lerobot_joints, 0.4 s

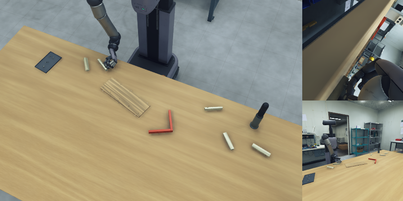R joints 113 3 18 122 -5 76 -96, 505 -56 19, 84 -37 -39, 40 92 -2, 0, tips 14 32 90, 16 43 92, 5 37 59, -9 34 53. Torso joints 684. Base. Camera 1472 723 1552, -48 -23 -85, -43 91 -1
{"j1.pos": 113.2, "j2.pos": 3.3, "j3.pos": 17.6, "j4.pos": 121.9, "j5.pos": -4.8, "j6.pos": 76.2, "j7.pos": -95.8, "grip.pos": 0, "thumb_x.pos": 14.4, "thumb_y.pos": 32.5, "thumb_z.pos": 90.3, "index_x.pos": 16.0, "index_y.pos": 42.7, "index_z.pos": 91.7, "middle_x.pos": 5.5, "middle_y.pos": 36.7, "middle_z.pos": 59.1, "ring_x.pos": -8.6, "ring_y.pos": 33.7, "ring_z.pos": 52.7, "t1.pos": 683.9, "forward.pos": 0.0, "left.pos": 0.0, "turn_left.pos": 0.0}

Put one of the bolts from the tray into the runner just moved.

{"j1.pos": 113.3, "j2.pos": 3.2, "j3.pos": 17.5, "j4.pos": 122.3, "j5.pos": -5.0, "j6.pos": 77.6, "j7.pos": -95.9, "grip.pos": 0, "thumb_x.pos": 14.5, "thumb_y.pos": 34.1, "thumb_z.pos": 89.7, "index_x.pos": 16.2, "index_y.pos": 41.5, "index_z.pos": 90.3, "middle_x.pos": 5.4, "middle_y.pos": 36.7, "middle_z.pos": 59.0, "ring_x.pos": -8.6, "ring_y.pos": 33.7, "ring_z.pos": 53.0, "t1.pos": 683.9, "forward.pos": 0.0, "left.pos": 0.1, "turn_left.pos": 0.0}
